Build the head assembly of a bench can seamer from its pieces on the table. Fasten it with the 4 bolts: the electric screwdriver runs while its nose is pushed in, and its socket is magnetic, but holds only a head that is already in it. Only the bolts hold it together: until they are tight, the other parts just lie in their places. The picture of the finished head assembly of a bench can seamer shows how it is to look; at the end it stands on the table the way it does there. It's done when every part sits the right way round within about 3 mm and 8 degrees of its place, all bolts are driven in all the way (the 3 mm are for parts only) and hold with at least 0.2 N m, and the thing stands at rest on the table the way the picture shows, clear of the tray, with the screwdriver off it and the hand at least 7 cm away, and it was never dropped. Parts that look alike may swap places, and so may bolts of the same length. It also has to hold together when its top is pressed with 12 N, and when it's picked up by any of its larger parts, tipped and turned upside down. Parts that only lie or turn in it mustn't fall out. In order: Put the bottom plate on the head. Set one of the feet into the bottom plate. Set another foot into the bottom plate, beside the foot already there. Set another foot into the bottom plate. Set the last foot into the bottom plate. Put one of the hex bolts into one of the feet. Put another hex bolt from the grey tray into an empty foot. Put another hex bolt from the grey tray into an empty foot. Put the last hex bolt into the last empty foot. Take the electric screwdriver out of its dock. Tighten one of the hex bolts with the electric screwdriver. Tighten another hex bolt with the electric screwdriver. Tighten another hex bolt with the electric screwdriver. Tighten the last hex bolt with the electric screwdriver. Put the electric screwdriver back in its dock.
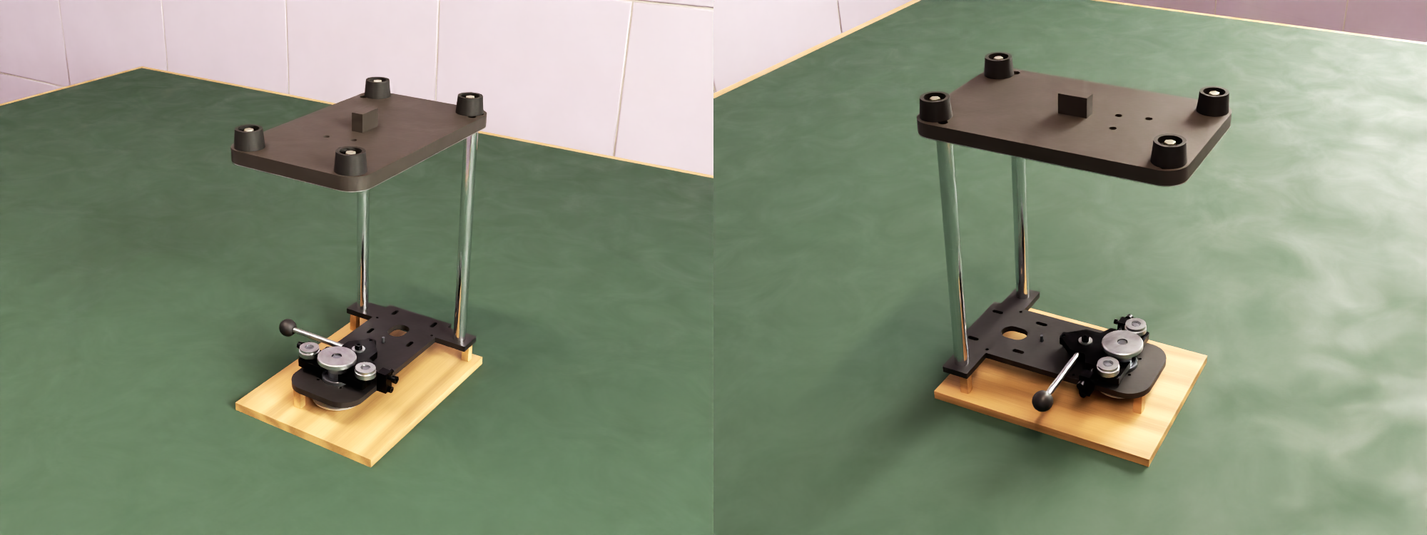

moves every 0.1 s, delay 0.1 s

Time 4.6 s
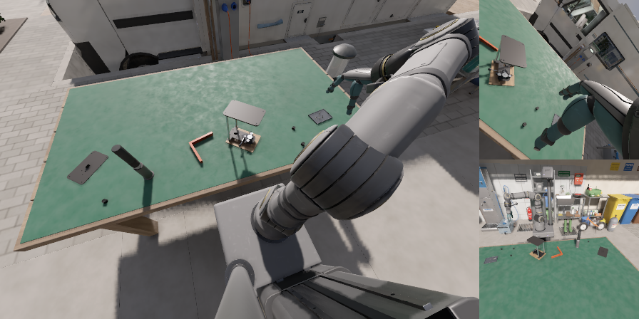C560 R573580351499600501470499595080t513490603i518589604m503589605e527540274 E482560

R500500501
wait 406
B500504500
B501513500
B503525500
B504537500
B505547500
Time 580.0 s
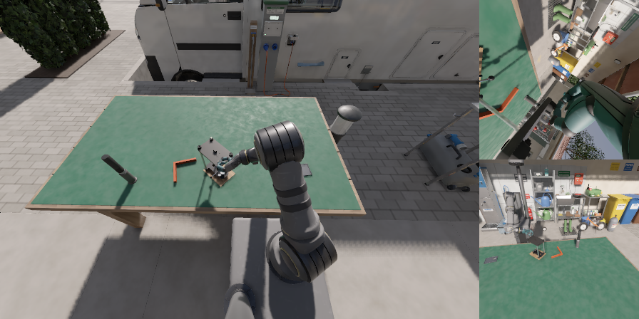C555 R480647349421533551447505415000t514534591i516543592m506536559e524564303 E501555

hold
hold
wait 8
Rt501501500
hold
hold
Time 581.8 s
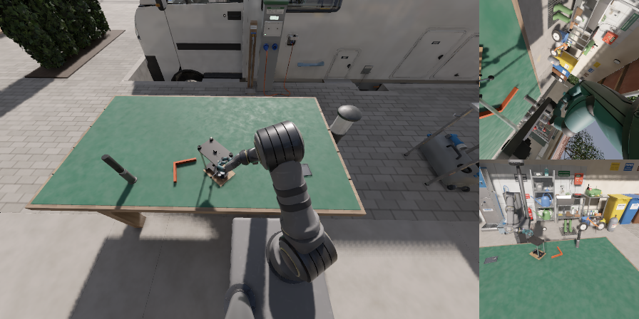C555 R480647349421533551447505415000t515534591i516543591m506536559e524564303 E501555

R500500500
hold
R499500500
hold
hold
hold
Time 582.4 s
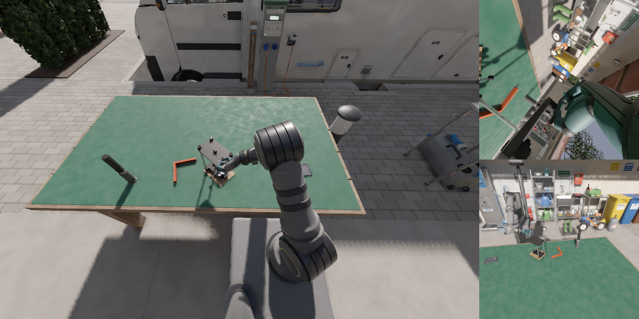C555 R480647349421533551447505415000t515534590i516543591m506536559e524564303 E501555

R501499501
hold
hold
hold
hold
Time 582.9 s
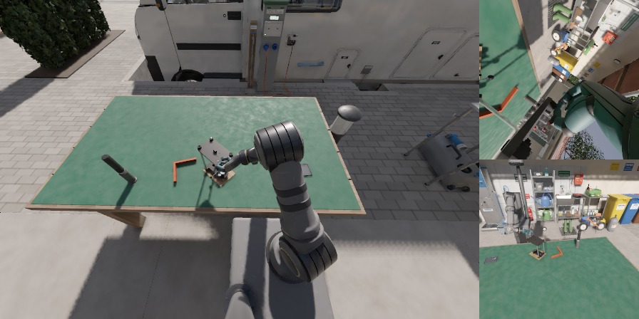C555 R480647349421533551447505415000t515534590i516543591m506536559e524564303 E501555

hold
hold
hold
hold
hold
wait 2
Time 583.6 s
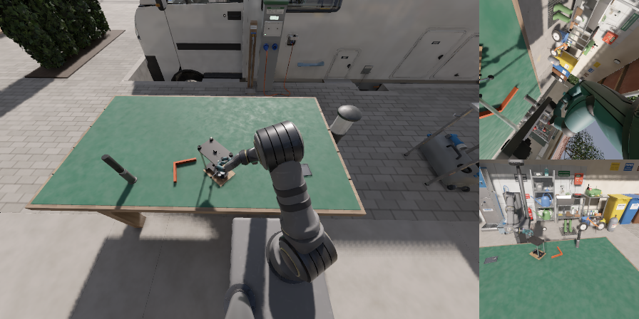C555 R480647349421533551447505415000t515534590i516543591m506536559e524564303 E501555

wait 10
R500499500
R499499499
hold
hold
hold
R501500500
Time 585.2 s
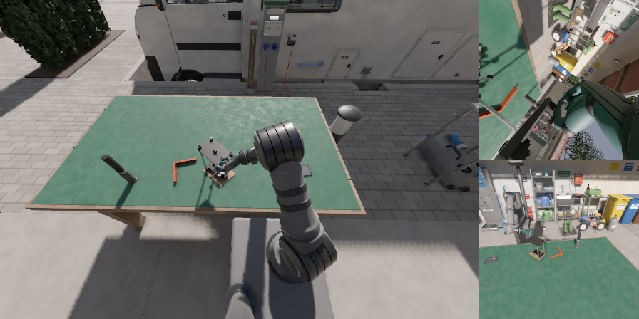C555 R479647349421533551447505415000t515534590i516543591m506536559e524564303 E501555

hold
hold
hold
hold
hold
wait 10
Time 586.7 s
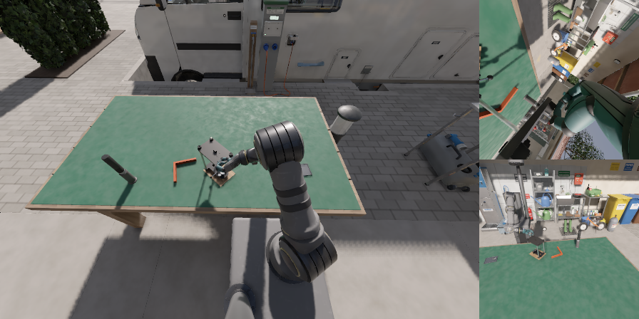C555 R479647349421533551447505415000t515534590i516543591m506536559e524564303 E501555

hold
hold
hold
hold
hold
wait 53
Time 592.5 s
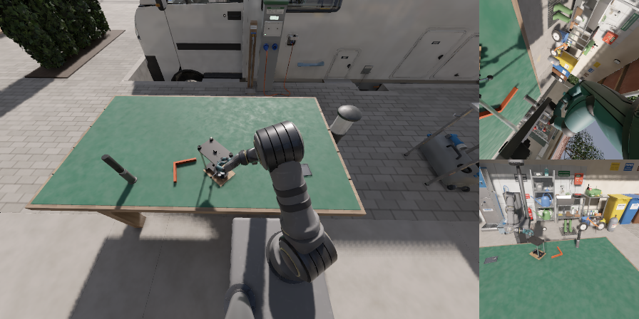C555 R479647349421533551447505415000t515534590i516543591m506536559e524564303 E501555

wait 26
R501499500499500502500
R502499500499500503500
R502499500499500505500
R502500500500500505500
R501500500500500505500
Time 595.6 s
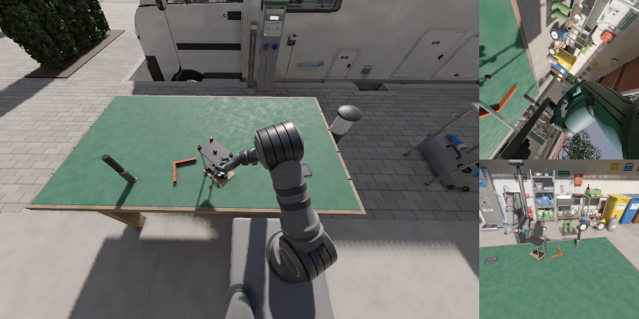C555 R480647349420531551447502415000t515534590i516543591m506536559e525564304 E501555

R501500500500500505500
hold
hold
Ri500501500m500500501
R501500500t500498500i500504500m500500502
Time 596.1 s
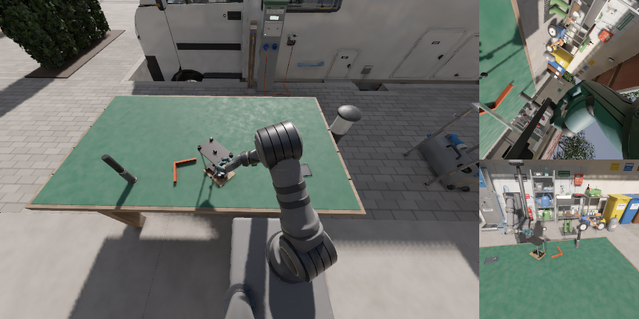C555 R480647349418527551447500415000t515534590i516543591m506536559e525566305 E501555

Rt500495500i499506500m500500503
Ri499506501
hold
hold
Ri500501500
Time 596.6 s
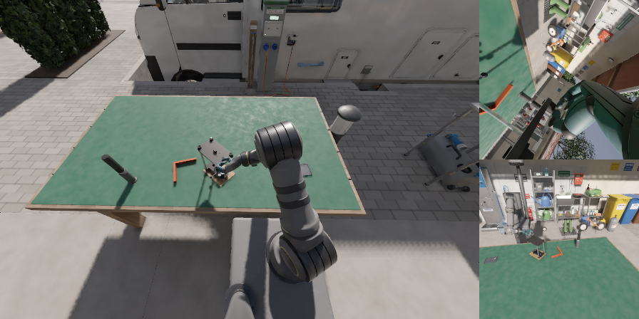C555 R480647349418527551447500415000t515530590i515549592m506536562e525566306 E501555

hold
hold
hold
R501499500
R502499499
R504497498
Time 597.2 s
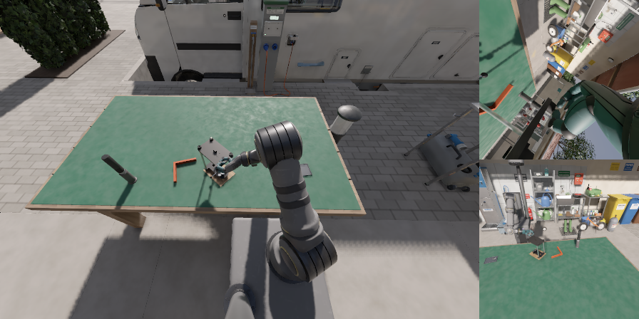C555 R480647349418527551447500415001t515529590i515550592m506536562e525566306 E501555

R506495498500500499500
R508493497500500497500
R509491496500500495500
R508490496500500494500
R506490497501500494500
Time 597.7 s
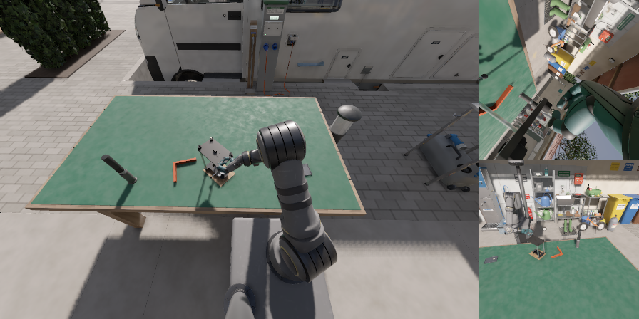C555 R482645348419529551447501415001t515529590i515550592m506536562e526564304 E501555

R504493498
R503495499500500497500
Re497499497
R501499500
hold
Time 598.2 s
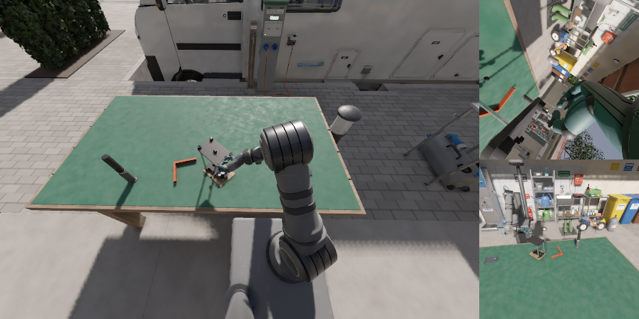C555 R483643347421533551447505415001t515529590i515550592m506536562e527560300 E501555

hold
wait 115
Rt500499500i500501500
R501499500500499499500t500493501i499506500
R501499500499498498500t499489501i499510500
R501499501497495495500t499491501i499508500
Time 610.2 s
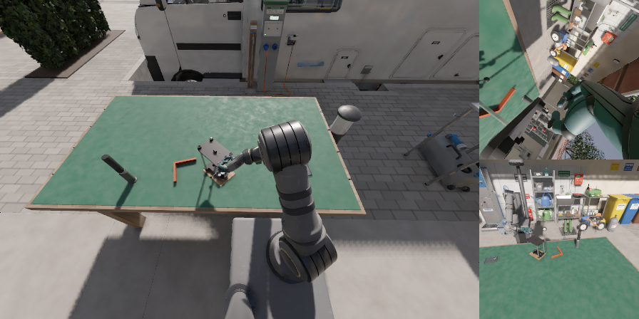C555 R483643347421534551448505415006t515526591i515553592m506536562e526561300 E501555

R501499502495492492500
R501499503493489489500t500498500
R500498504492487486500t500499499
R500498504491486484500
R500499504492485483500
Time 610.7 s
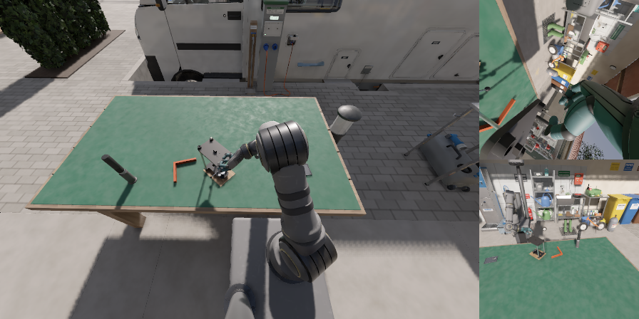C555 R483643347420547538459504409016t514519591i514559592m506536562e525561300 E501555

R500499503492485482500
R500499503493485482500
R500499503494485482500
R499499503495484482500
R498500503496485482500
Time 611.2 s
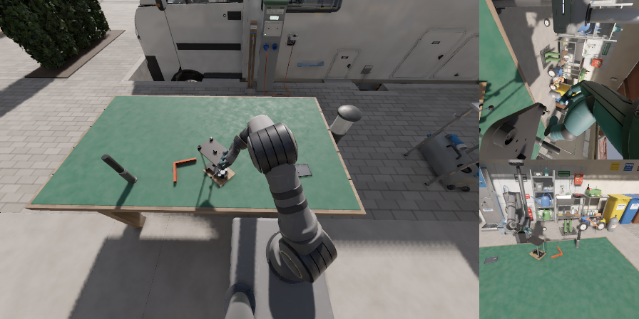C555 R483643348429568516479502402016t514519590i514559592m506536562e521564302 E501555

R498499503497486484500
R499499502498489487500
R499500502498492490500
R500500501499495494500
hold
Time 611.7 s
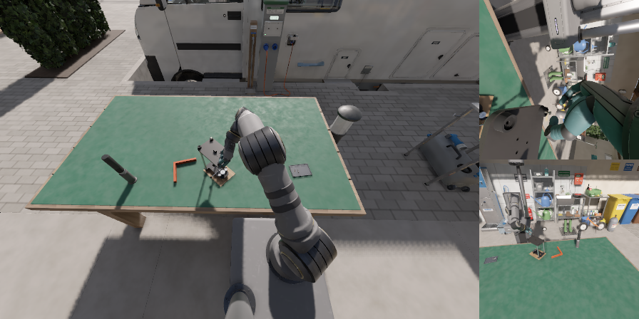C555 R483644348441581503496500400016t514519590i514559592m506536562e517569304 E501555

hold
hold
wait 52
R500501500
R499504501
R498507500
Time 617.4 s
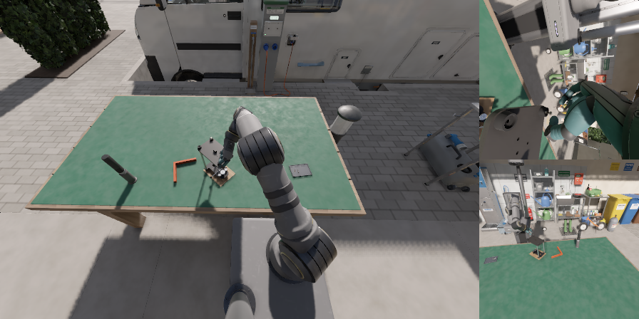C555 R482644348443582502497500400016t514519590i514559592m506536562e516570304 E501555

R497510500
R495512500
R495513501
R495511501
R497509501t500504500i500496500
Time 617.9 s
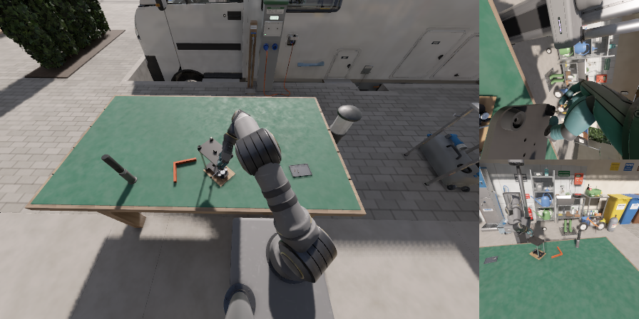C555 R481648348443582501497500400016t514519590i514559592m506536562e515572305 E501555

R498506500t501505500i501495500
R499504500i501495500
Ri501495500
Rt500502500i500495500
Ri500495500
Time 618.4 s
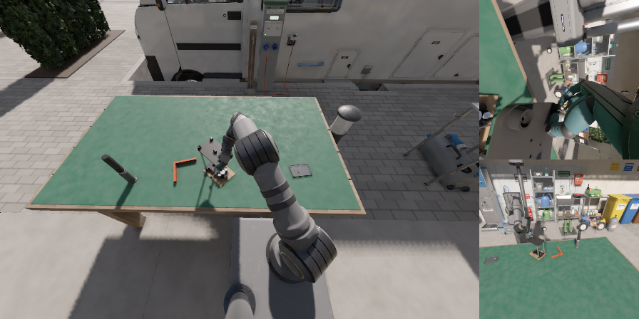C555 R480651348443582502497500400008t515524590i515553592m506536562e514573306 E501555

Rt500502500i500495500
Rt500499500i500498499
Rt500501499m500500498
hold
Rt501504499i501497499m500500497
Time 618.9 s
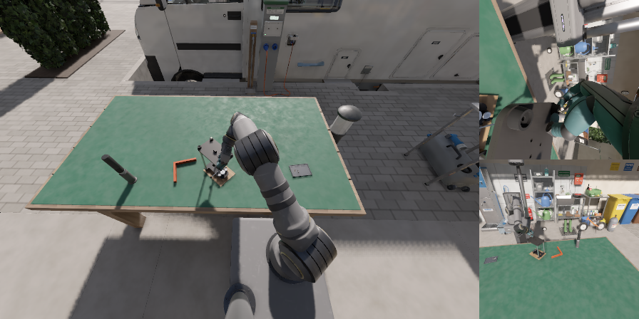C555 R480651348443582502497500400007t514524590i515551592m506536561e514573306 E501555

hold
Rt500502500m500500498
hold
Rt500502499
hold
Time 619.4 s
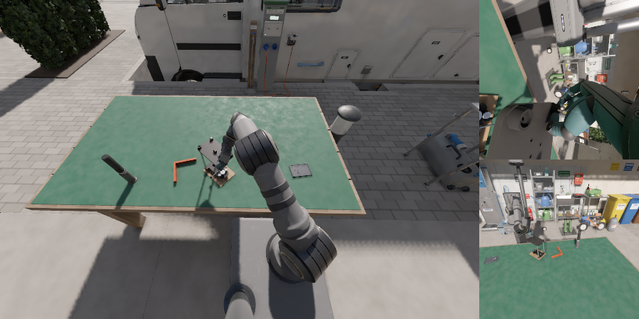C555 R480651348443582502497500400006t515525591i516550592m506536558e514573306 E501555

hold
hold
hold
hold
hold
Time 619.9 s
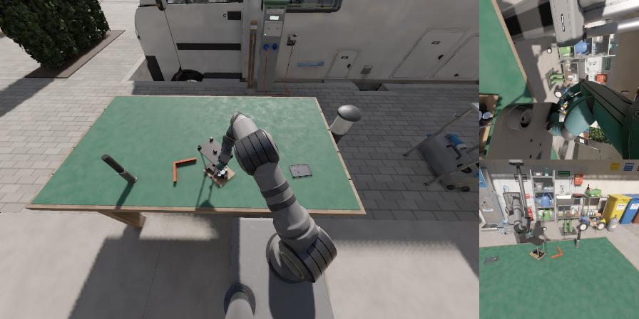C555 R480651348443582502497500400006t515525590i516550592m506536558e514573306 E501555

hold
hold
hold
hold
hold
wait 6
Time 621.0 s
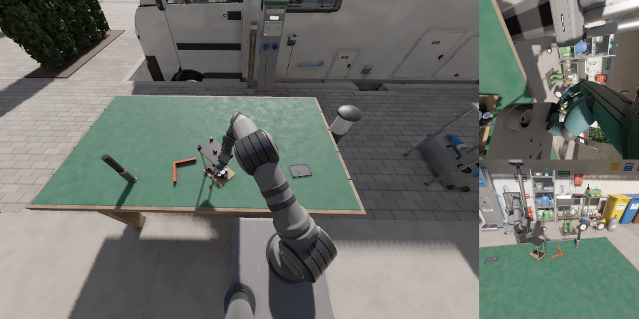C555 R480651348443582502497500400006t515525590i516550592m506536558e514573306 E501555

Rt501502499
hold
hold
hold
hold
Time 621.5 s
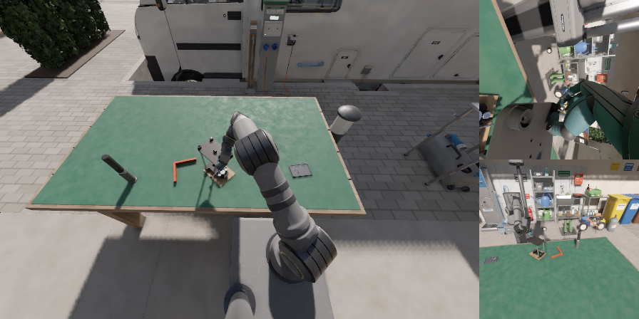C555 R480651348443582502497500400006t515525590i516550592m506536558e514573306 E501555

hold
hold
hold
hold
hold
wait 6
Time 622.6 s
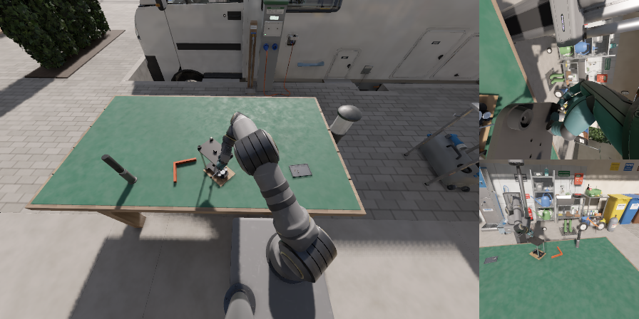C555 R480651348443582502497500400006t515525590i516550592m506536558e514573306 E501555

hold
hold
hold
hold
hold
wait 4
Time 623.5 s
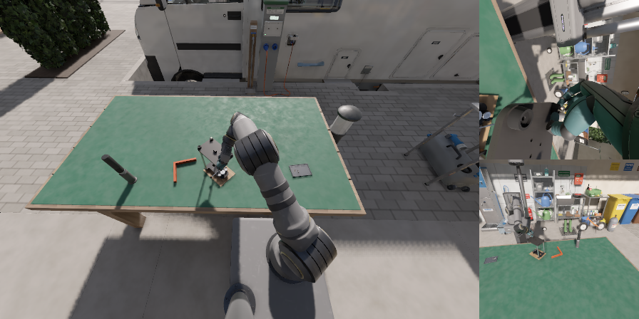C555 R480651348443582502497500400006t515525590i516550592m506536558e514573306 E501555

hold
hold
hold
hold
hold
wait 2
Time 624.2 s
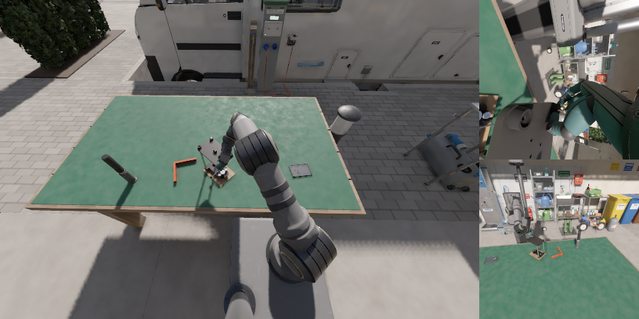C555 R480651348443582502497500400006t515525590i516550592m506536558e514573306 E501555

hold
hold
hold
hold
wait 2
R500500499
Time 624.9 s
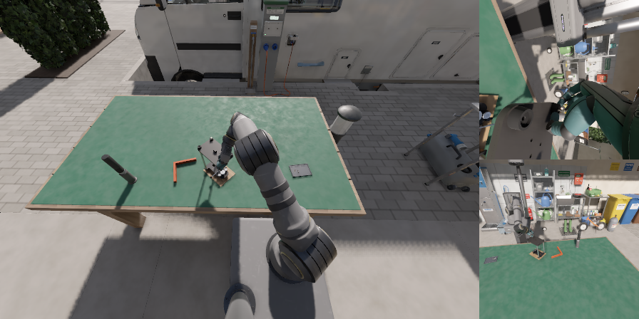C555 R480651348443582502497500400006t515525590i516550592m506536558e514573306 E501555

R500500498
hold
hold
R501500499
hold
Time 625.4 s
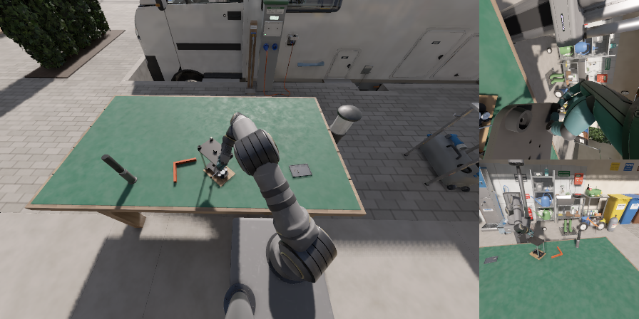C555 R479651348443582502497500400006t515525590i516550592m506536558e514573306 E501555

hold
R501500501
hold
hold
R500500501
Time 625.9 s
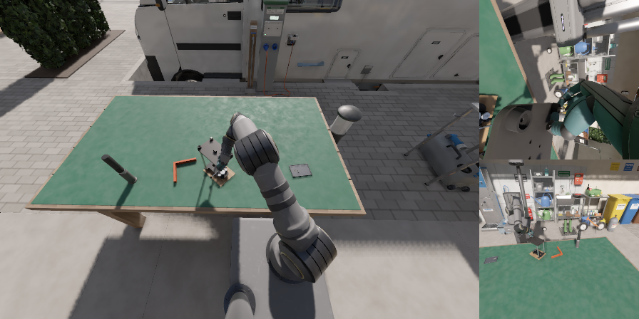C555 R479651348443582501497500400006t515525590i516550592m506536558e514573306 E501555

hold
R500500500
R500499499
hold
R501500499
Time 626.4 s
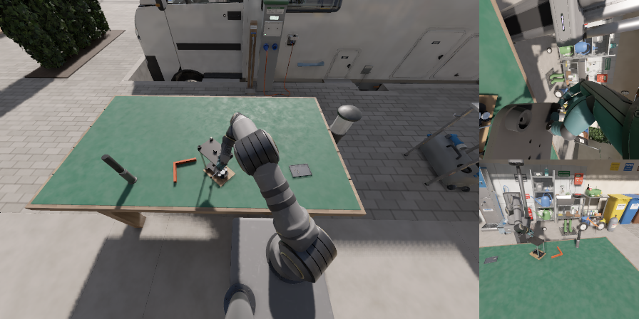C555 R479651348443582502497500400005t515525590i516550592m506536558e514573306 E501555

R501500500
Rt500501500
hold
hold
hold
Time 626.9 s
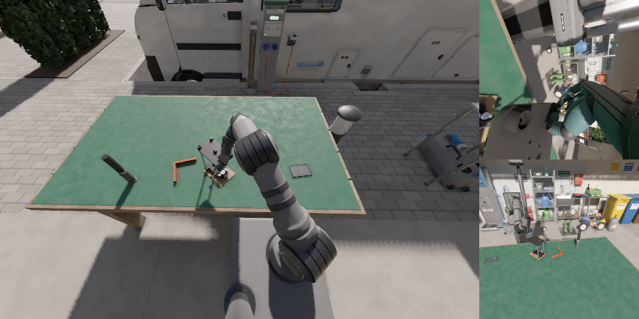C555 R479651348443582501497500400006t515525590i516550592m506536558e514573306 E501555

hold
hold
hold
hold
hold
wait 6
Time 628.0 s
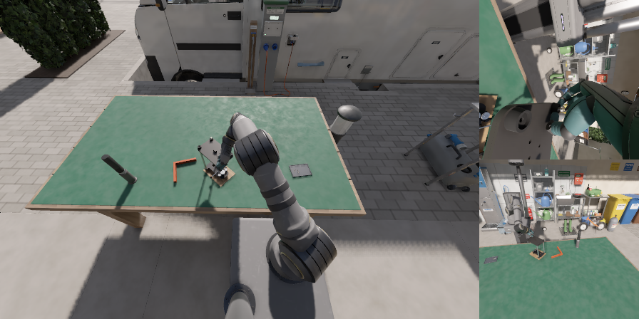C555 R479651348443582502497500400006t515525591i516550592m506536558e514573306 E501555

hold
hold
hold
hold
hold
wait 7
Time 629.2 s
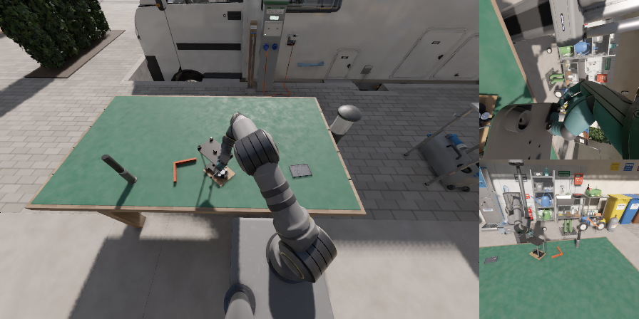C555 R479651348443582502497500400006t515525591i516550592m506536558e514573306 E501555

hold
hold
hold
hold
hold
hold
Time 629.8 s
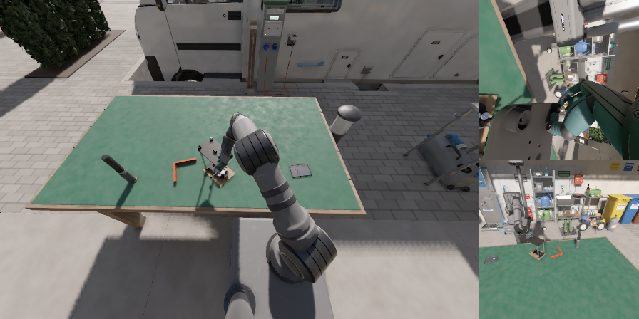C555 R479651348443582502497500400006t515525591i516550592m506536558e514573306 E501555

hold
hold
hold
hold
hold
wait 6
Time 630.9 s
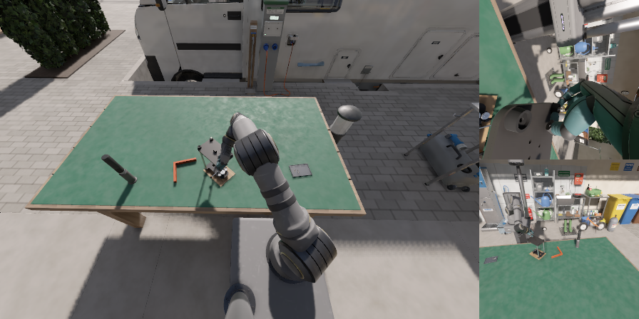C555 R479651348443582502497500400006t515525591i516550592m506536558e514573306 E501555

hold
hold
hold
hold
hold
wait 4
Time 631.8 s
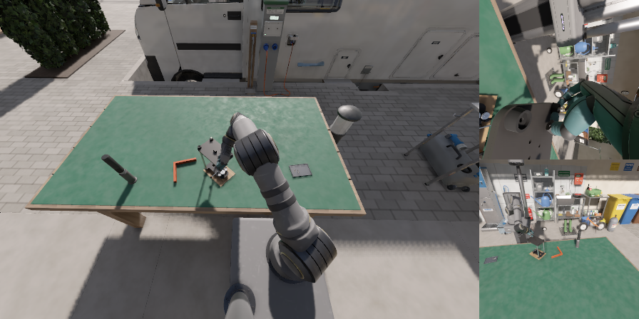C555 R479651348443582502497500400006t515525591i516550592m506536558e514573306 E501555

hold
Rt499502499
hold
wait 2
R501500500
hold
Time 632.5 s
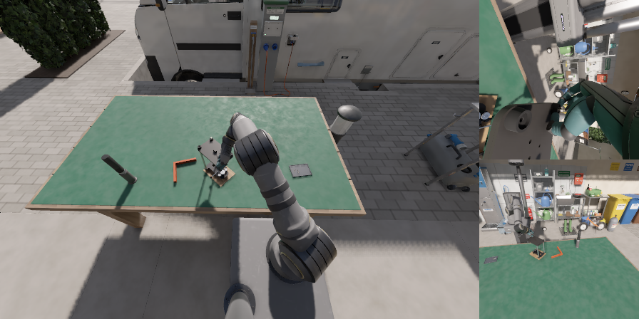C555 R479651348443582502497500400006t514525590i516550592m506536558e514573306 E501555

hold
Rt501502499
hold
hold
hold
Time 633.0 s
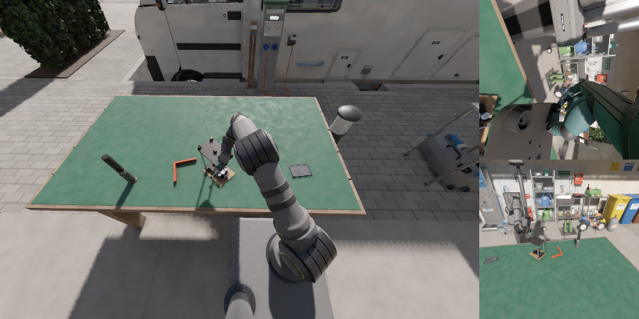C555 R479651348443582502497500400006t515525590i516550592m506536558e514573306 E501555

hold
hold
hold
hold
hold
R500500501
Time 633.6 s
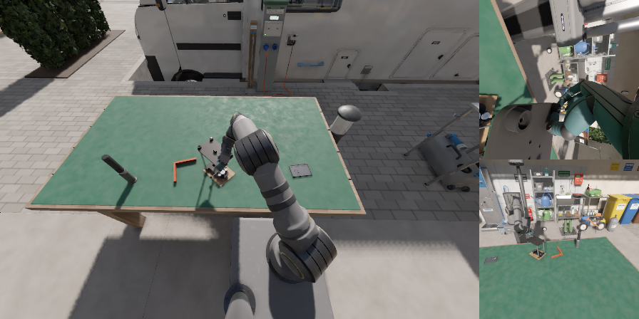C555 R479651348443582502497500400006t515525590i516550592m506536558e514573306 E501555

hold
R499500501
R499500500
hold
Rt500501500
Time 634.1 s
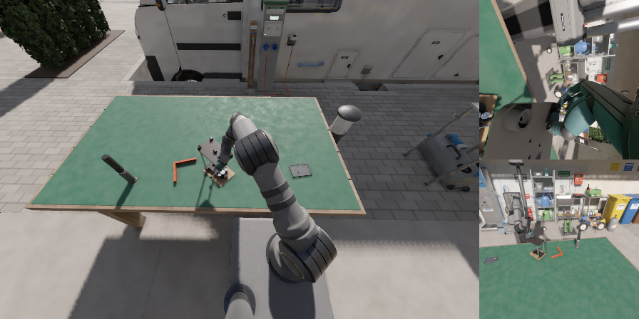C555 R479651348443582502497500400005t515525590i516550592m506536558e514573306 E501555

R501500499
hold
R502499500
R502499501
R502499502t500502499
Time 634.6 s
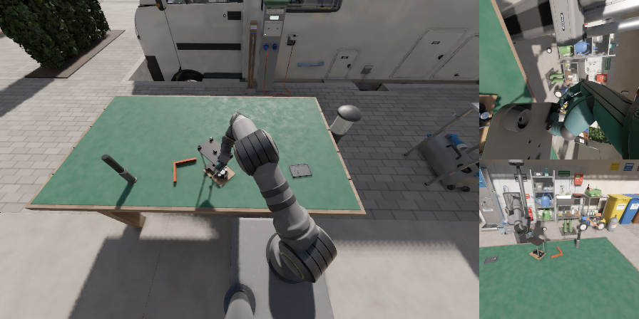C555 R479651348443582502497500400006t515525591i516550592m506536558e514573306 E501555

hold
R501500502
R500500501
hold
R499500500
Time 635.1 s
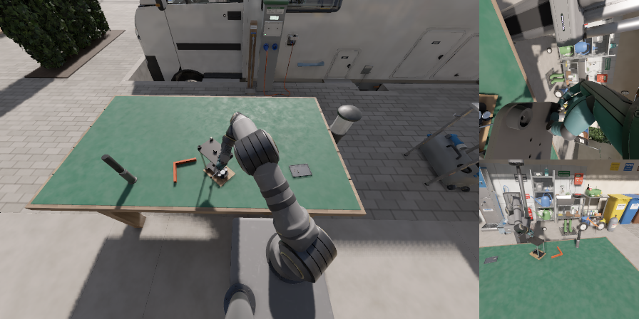C555 R479651348443582502497500400006t515525591i516550592m506536558e514573306 E501555

hold
R500499499
R501499499
hold
Rt500502499i500497499
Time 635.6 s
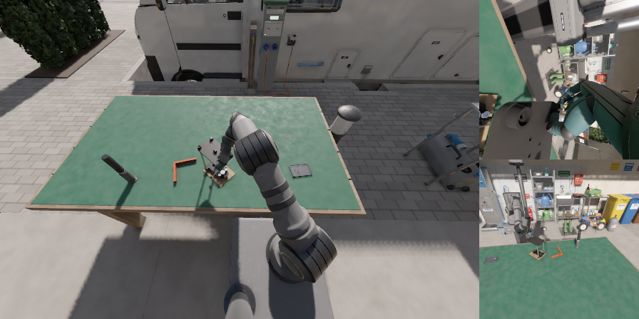C555 R479651348443582502497500400005t515525590i516549592m506536558e514573306 E501555

hold
Ri500497499
Rt500502500
hold
Rt500503499m500500499
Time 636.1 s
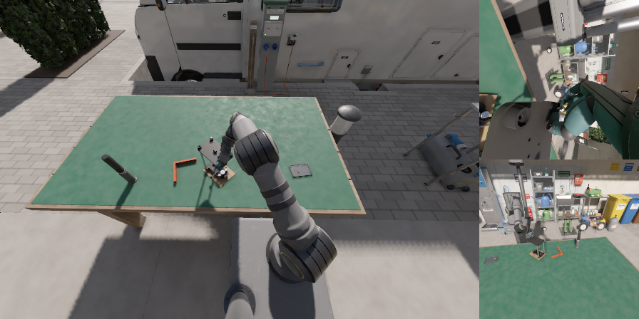C555 R479651348443582502497500400003t515526590i515548591m506536558e514573306 E501555

Rt500503499i500497499
hold
hold
hold
hold
